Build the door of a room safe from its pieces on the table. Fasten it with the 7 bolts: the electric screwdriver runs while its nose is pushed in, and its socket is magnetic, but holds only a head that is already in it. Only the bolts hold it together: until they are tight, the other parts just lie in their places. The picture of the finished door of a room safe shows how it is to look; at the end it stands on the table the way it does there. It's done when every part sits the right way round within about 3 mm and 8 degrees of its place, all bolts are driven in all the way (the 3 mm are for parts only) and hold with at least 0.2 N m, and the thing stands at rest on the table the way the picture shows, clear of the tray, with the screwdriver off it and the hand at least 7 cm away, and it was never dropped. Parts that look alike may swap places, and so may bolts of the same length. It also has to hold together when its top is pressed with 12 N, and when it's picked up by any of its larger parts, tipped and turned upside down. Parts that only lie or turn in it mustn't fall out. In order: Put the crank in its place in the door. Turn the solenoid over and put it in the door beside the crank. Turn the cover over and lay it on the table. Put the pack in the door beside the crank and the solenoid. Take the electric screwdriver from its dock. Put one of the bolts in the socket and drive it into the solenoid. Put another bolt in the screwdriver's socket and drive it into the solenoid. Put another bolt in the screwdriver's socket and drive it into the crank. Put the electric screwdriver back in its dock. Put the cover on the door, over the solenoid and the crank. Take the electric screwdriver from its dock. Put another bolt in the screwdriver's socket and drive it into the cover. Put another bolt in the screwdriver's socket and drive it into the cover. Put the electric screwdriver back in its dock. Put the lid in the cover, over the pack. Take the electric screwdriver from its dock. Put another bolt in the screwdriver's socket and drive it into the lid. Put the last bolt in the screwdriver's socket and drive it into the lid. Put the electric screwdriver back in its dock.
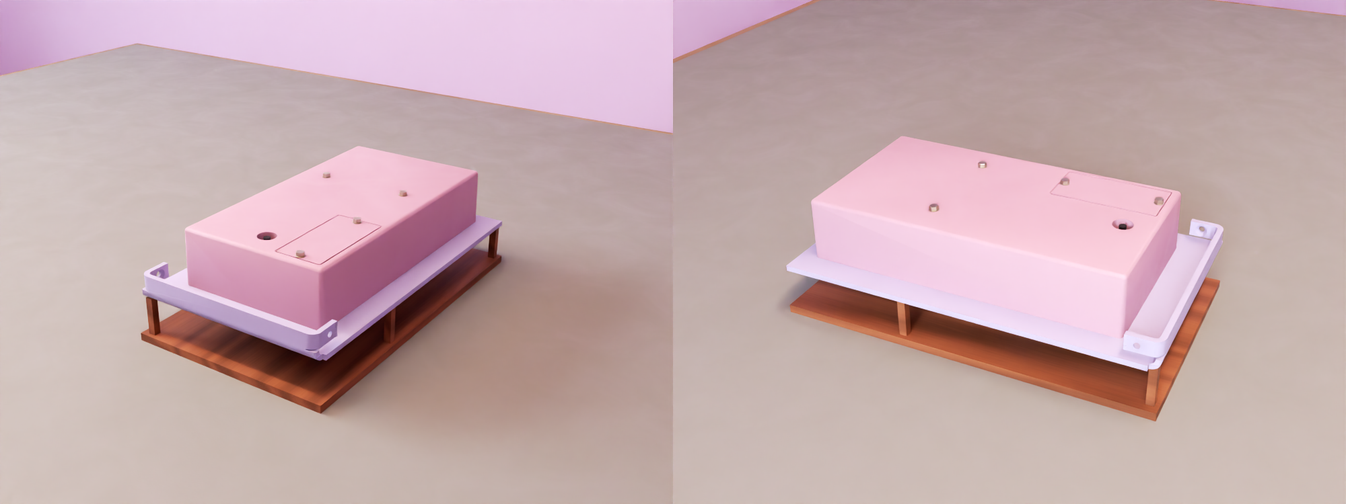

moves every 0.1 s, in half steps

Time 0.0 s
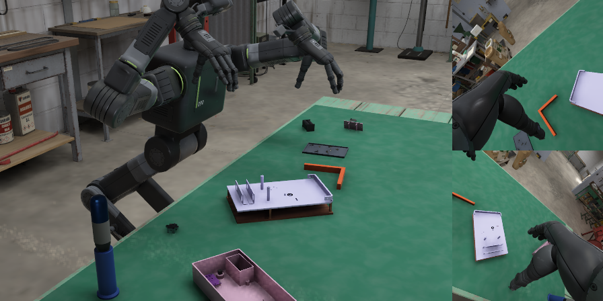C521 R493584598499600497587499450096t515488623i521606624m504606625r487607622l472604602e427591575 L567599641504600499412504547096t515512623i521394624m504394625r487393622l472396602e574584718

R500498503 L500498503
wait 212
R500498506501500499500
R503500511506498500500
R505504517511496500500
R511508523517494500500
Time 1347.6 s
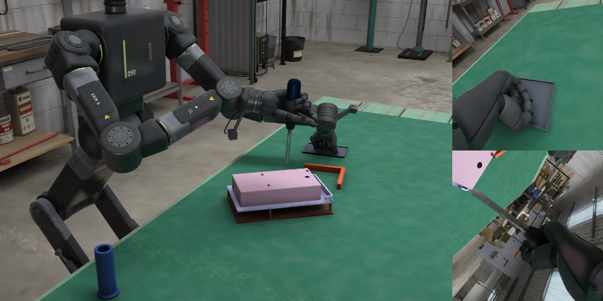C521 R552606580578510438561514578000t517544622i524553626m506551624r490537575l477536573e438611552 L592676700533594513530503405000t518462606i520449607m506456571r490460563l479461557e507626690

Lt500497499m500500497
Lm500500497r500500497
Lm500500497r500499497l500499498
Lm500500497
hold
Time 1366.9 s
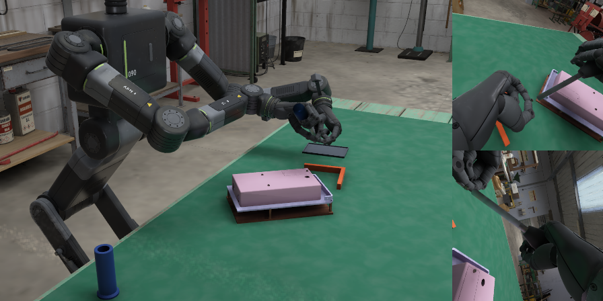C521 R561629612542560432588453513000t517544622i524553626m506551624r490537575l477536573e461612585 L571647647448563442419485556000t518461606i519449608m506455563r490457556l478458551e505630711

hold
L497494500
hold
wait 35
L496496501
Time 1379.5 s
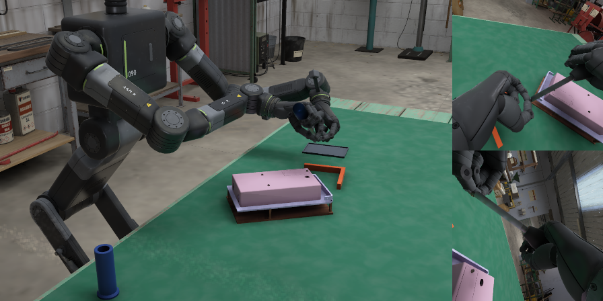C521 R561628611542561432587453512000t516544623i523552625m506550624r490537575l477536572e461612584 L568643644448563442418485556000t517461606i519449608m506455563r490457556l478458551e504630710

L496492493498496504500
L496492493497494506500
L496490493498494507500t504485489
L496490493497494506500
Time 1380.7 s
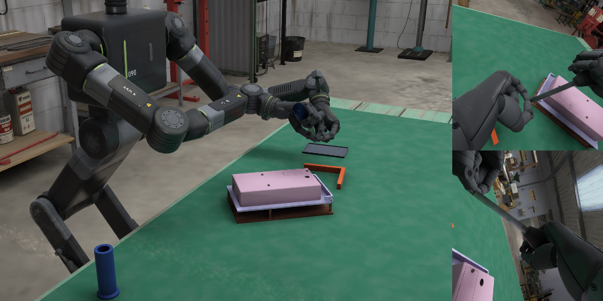C521 R561628611542561432587453512000t516544623i524552625m506550624r490537575l477536572e461612584 L569643644448558438416479550000t517461606i519449608m506455563r490457556l478458551e503631710

hold
hold
hold
L496492493
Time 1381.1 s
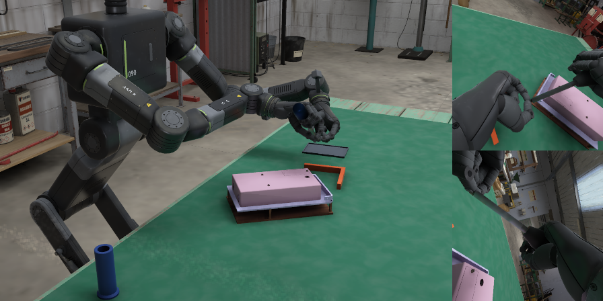C521 R561628611542561432587453512000t516544623i524552625m506550624r490537575l477536572e461612584 L569643644448558438416479550000t517461606i519449608m506455563r490457556l478458551e503631710

L497494497
L499496499
L500498503
L500500503500502497500
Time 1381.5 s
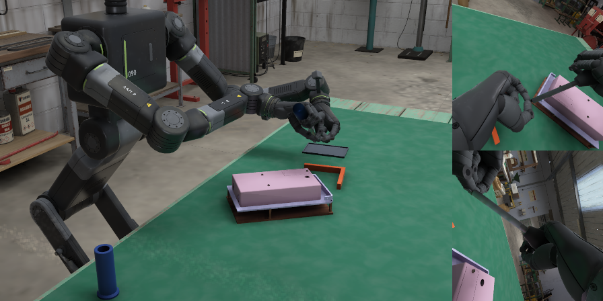C521 R561628612542561432587453512000t516544623i523552625m506550624r490537575l477536572e461612584 L569644645448558437416479551000t517461606i519449608m506455563r490457556l478458551e503631710

L501500504500506494500
L503500503500510489500
L504500504502514484500
L501502504500512486500
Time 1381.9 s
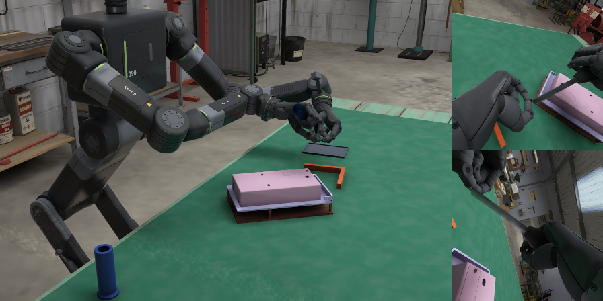C521 R561629612542560432588453513000t516544623i523552625m506550624r490537575l477536573e461612585 L570645645448561441418484556000t517461606i519449608m506455563r490457556l478458551e505630710

L500502503500508492500
hold
L499496501
L497496500
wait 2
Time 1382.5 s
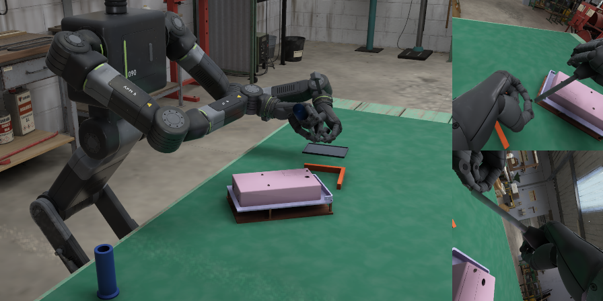C521 R561629612542560432588453513000t516544623i523552625m506550624r490537575l477536573e461612585 L570645646448563443420487558000t517461606i519449608m506455563r490457556l478458551e505629710

hold
hold
L497496500
Lt504485489
hold
hold
L497498500
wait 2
L499496499
hold
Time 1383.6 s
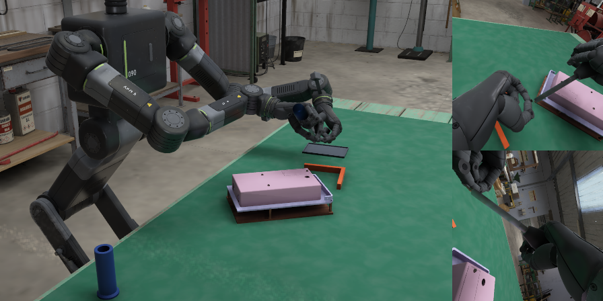C521 R561629612542560432588453513000t516544623i523552625m506550624r490537575l477536573e461612585 L570645646448563443420487558000t518461606i519449608m506455563r490457556l478458551e505629710

hold
L496498498
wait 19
L499500501
L500502500
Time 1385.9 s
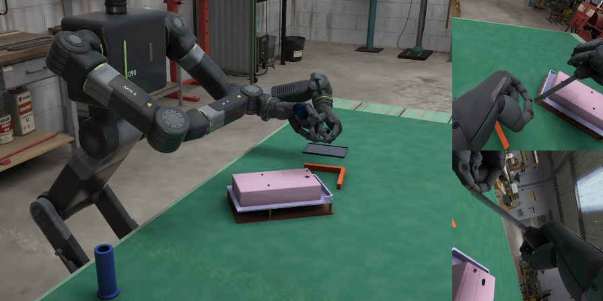C521 R561629612542560432588453513000t516544623i523552625m506550624r490537575l477536573e461612585 L570646646448563443420487558000t518461606i519449608m506455563r490457556l478458551e505629710

L501502501
L501502501
L499502501
hold
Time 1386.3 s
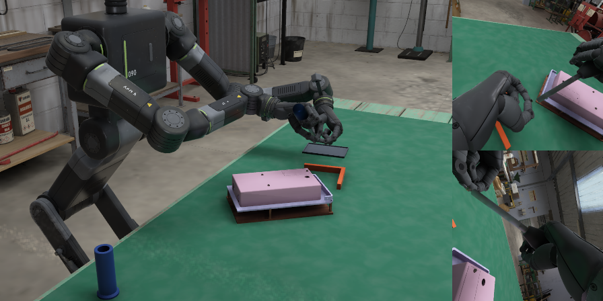C521 R561629612542560432588453513000t516544623i523552625m506550624r490537575l477536573e461612585 L571647646448563443420487558000t518461606i519449608m506455563r490457556l478458551e506629710

hold
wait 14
Lt505485489
hold
hold
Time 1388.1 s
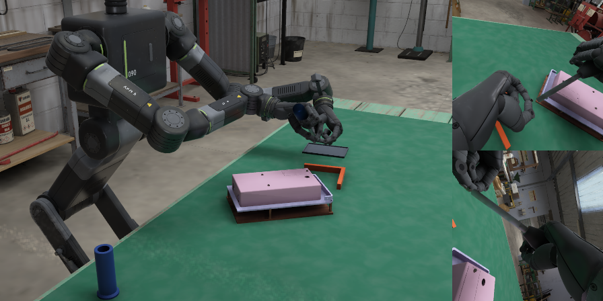C521 R561629612542560432588453513000t516544623i523552625m506550624r490537575l477536573e461612585 L571647646448563443420487558000t519461607i519449608m506455563r490457556l478458551e505629710

hold
Lt501484489
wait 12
Lt500485489
hold
hold
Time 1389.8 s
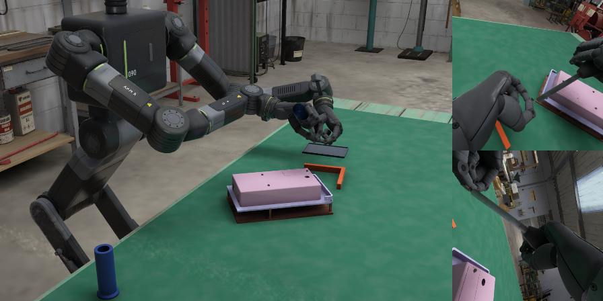C521 R561629612542560432588453513000t516544623i523552625m506550624r490537575l477536573e461612585 L571647646448563443420487558000t521461607i519449608m506455563r490457556l478458551e505629710

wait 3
L493494498
L492492497
L490490496
L492490494
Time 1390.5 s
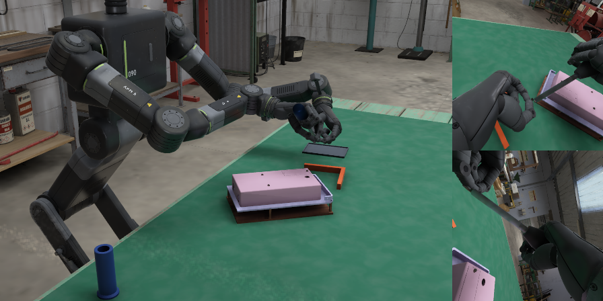C521 R561629612542560432588453513000t516544623i523552625m506550624r490537575l477536573e461612585 L570646646448563443420487558000t521461607i519449608m506455563r490457556l478458551e505629710

L493490493
L493492493
Lt500485489
L496494496
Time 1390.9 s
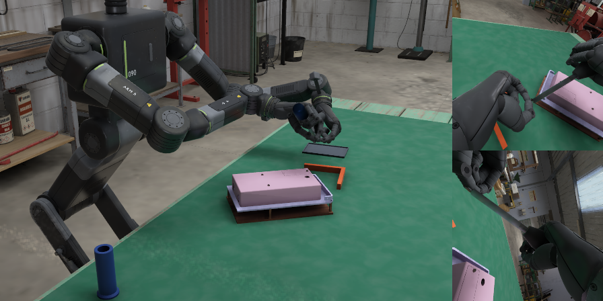C521 R561629612542560432588453513000t516544623i523552625m506550624r490537575l477536573e461612585 L570645645448563443420487558000t519461607i519449608m506455563r490457556l478458551e505629710

hold
L497494497
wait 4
L499496499
Lt501485489
hold
